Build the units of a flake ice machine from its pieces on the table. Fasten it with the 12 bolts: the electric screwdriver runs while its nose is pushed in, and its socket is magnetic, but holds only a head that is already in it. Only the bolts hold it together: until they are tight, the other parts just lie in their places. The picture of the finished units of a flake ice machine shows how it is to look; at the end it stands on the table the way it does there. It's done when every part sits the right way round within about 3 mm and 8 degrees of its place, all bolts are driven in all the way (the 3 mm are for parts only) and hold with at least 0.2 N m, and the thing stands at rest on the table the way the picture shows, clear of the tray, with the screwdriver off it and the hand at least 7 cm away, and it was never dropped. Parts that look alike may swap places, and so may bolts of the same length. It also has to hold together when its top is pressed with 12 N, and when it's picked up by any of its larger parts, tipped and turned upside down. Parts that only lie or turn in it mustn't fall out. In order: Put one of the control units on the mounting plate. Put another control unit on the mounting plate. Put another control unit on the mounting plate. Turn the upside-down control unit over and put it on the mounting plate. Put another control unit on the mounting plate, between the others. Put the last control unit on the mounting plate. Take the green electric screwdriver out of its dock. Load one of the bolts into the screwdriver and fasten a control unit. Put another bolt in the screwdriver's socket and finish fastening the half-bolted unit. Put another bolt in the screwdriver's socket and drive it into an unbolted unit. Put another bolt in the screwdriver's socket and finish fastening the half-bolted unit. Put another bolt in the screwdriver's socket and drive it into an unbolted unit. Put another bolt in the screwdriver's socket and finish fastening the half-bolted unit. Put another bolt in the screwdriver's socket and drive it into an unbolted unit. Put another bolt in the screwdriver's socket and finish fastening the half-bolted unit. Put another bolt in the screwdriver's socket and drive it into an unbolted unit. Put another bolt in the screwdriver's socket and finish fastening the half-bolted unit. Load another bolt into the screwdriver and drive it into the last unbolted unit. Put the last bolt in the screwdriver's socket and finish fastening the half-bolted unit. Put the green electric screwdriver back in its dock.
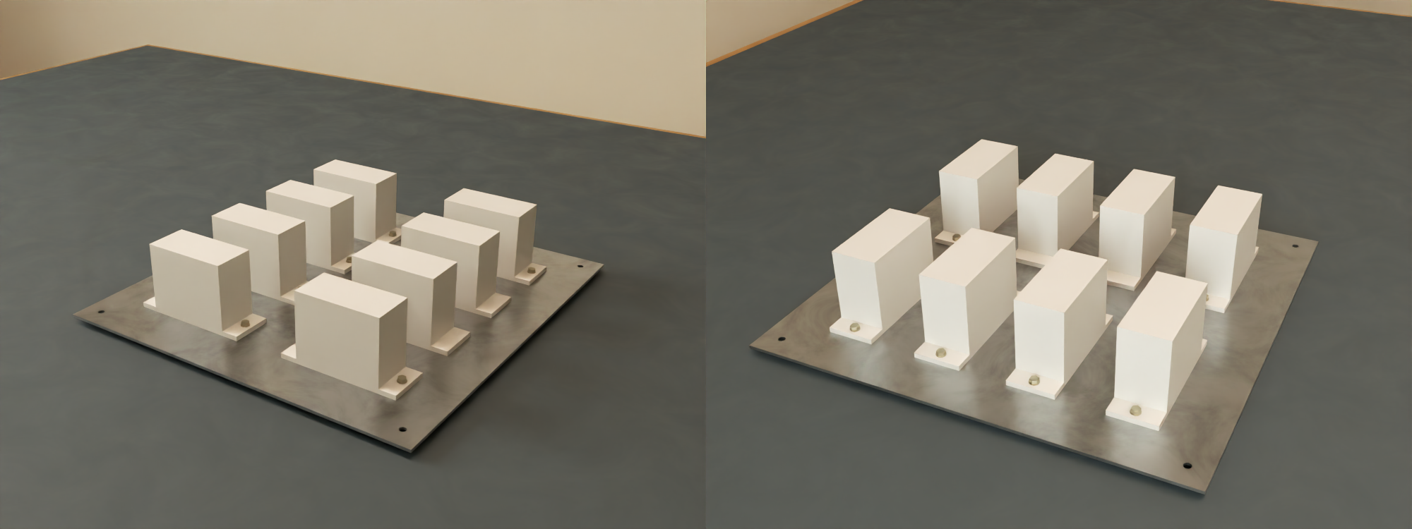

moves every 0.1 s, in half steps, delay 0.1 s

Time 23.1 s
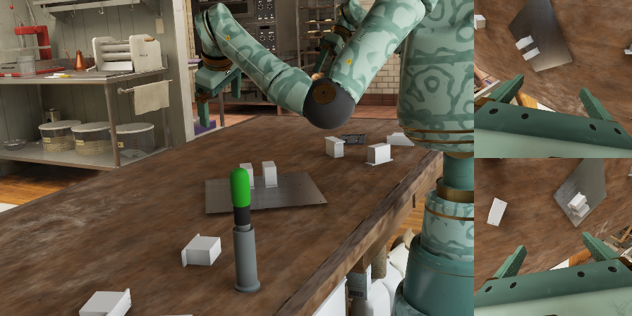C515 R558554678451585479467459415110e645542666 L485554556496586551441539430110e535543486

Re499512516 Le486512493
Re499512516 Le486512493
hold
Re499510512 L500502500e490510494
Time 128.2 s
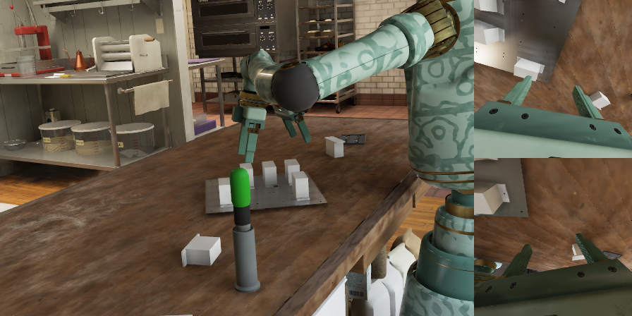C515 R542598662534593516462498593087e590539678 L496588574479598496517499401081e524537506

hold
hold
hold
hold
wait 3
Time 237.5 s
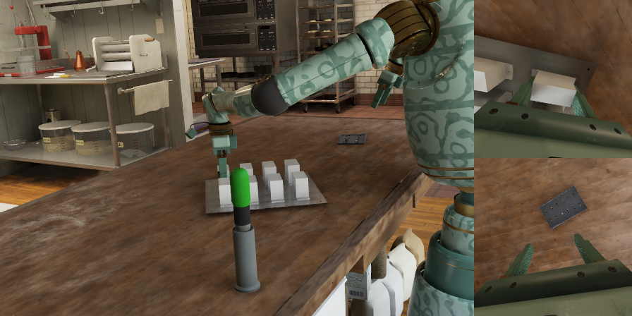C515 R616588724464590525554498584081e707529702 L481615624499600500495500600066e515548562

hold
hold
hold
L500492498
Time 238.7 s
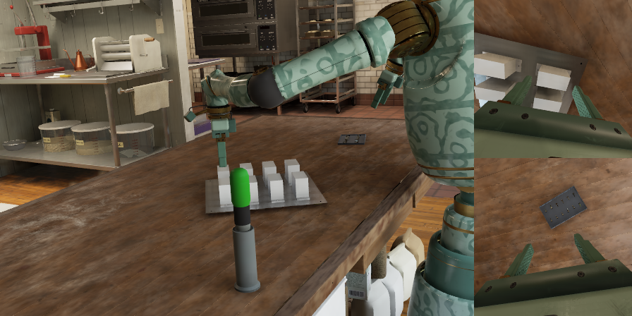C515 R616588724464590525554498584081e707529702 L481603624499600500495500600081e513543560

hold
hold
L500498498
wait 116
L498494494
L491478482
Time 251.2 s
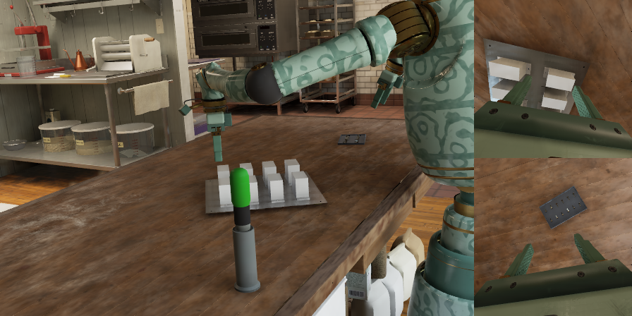C515 R616588724464590525554498584081e707529702 L477596617499600500494500600081e511540553

L461462404500496498481
L461464402
L465468406500498500500
L472472419500498500500
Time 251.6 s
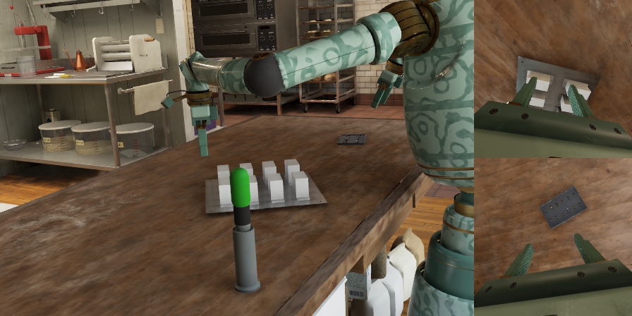C515 R616588724464590525554498584081e707529702 L469588596499600500492500600062e511533538

L479476435
L486484451498498500500
L492492466
L497496484
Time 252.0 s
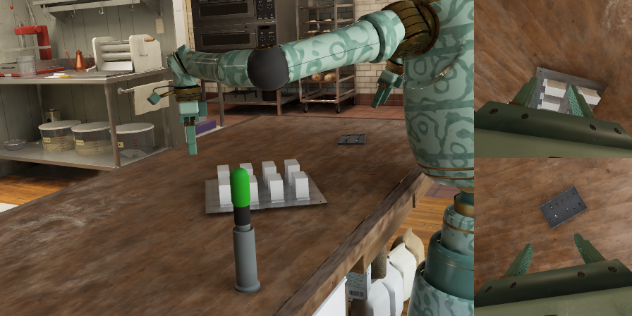C515 R616588724464590525554498584081e707529702 L464583581499600500491500600062e513528528

hold
hold
hold
B500500502
B497496511
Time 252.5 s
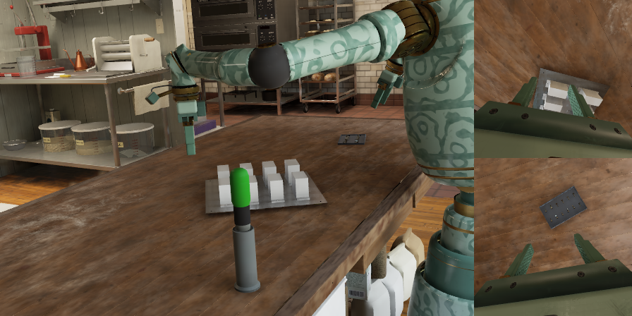C515 R616588724464590525554498584081e707529702 L464583580499600500491500600062e513528528

B494491526
B490485542
B487481555
B486478563
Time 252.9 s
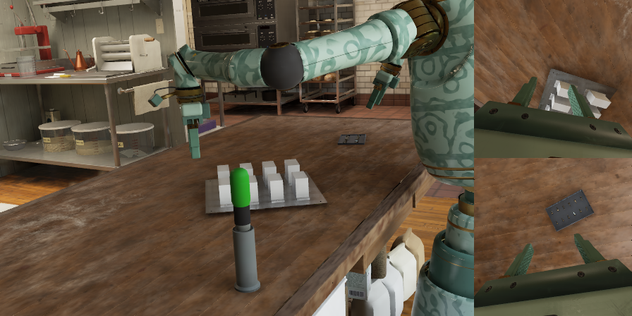C515 R608588721462590521545498589081e699529709 L470583564499600499481500598062e527528514

B485476566
B485477564
B487480557
B490485543
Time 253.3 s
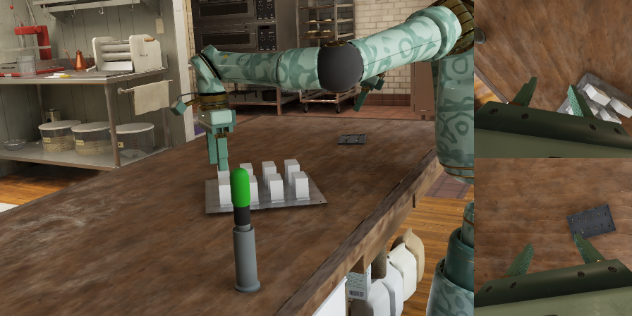C515 R595588714459590515530498595081e689529716 L485583536499600499465500594062e546528498

B493491528
hold
hold
hold
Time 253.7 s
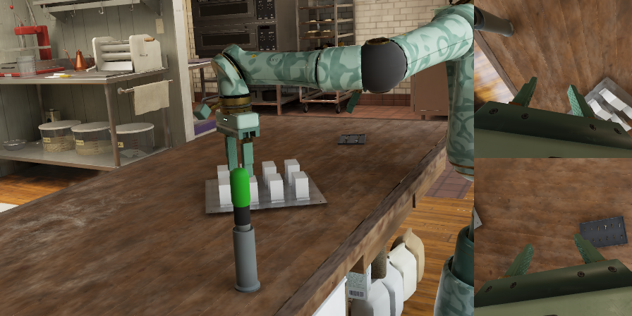C515 R588588709457590511521498598081e681529720 L494583522499600500457500590062e559528490

hold
hold
hold
hold
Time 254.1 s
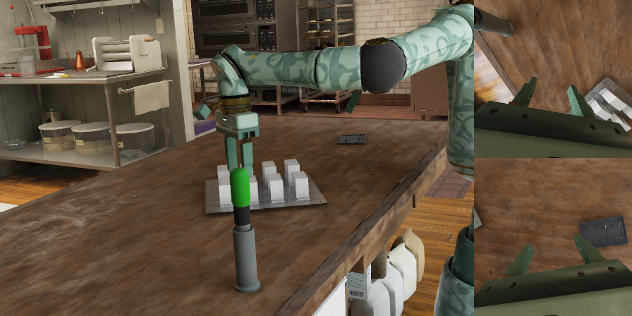C515 R588588709457590511521498598081e681529720 L494583522499600499457500590062e559528490

hold
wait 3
L502494496
L501482482
L500466466500498500500
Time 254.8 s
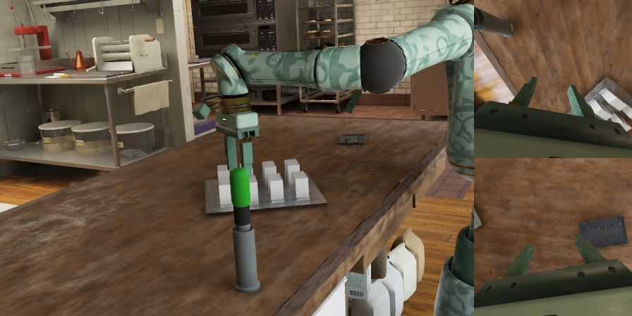C515 R588588709458590511521498598081e681529720 L494582522499600499457500590062e559528490

L501450444
L503440428500498500500
L502434420
L502434418500498500500
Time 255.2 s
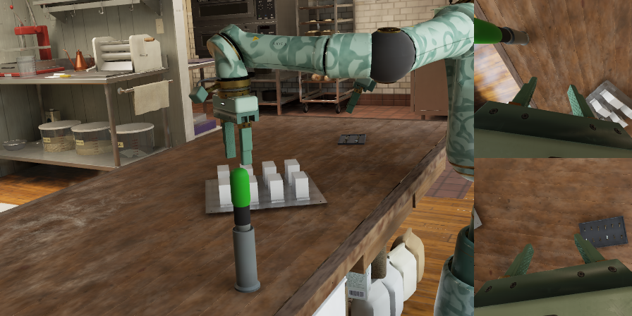C515 R588588709457590511521498598081e681529720 L494569507499600500456500590062e562522485

L500436414500496500500
L500440410
L502448406500496500500
L504464410
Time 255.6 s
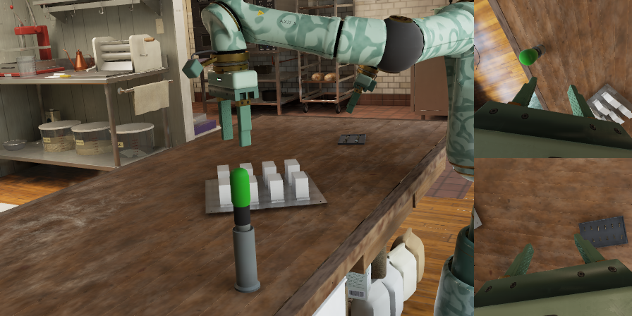C515 R588588709457590511521498598081e681529720 L494558490499600500454499589062e564519483

L502498422
L501526440498498500500
L500540464
L501536484
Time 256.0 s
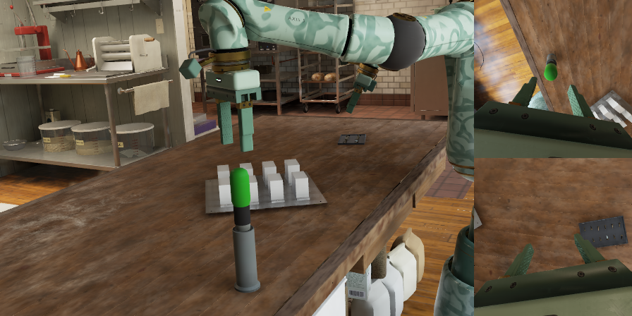C515 R588588709457590511521498598081e681529720 L494560475499600500453499588062e565518482

L502520496
hold
L500500500
hold
hold
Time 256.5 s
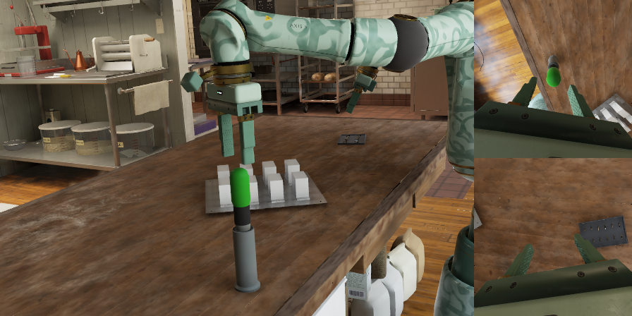C515 R588588709457590511521498598081e681529720 L494563474499600500453500588062e565519482

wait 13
L500506500
L498526500
L498546502
L498558502
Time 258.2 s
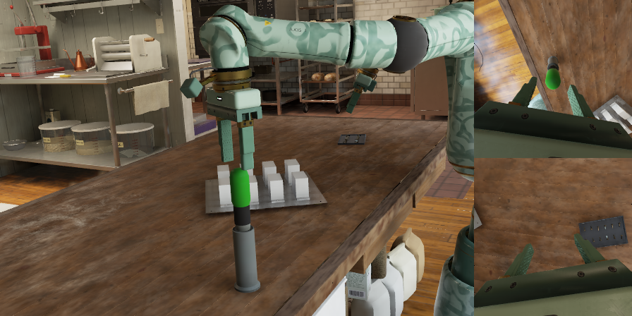C515 R588588709457590511521498598081e681529720 L494566475499600500453500588062e565519482

L498560502
L498554500500500500500
L500546500
L502534500
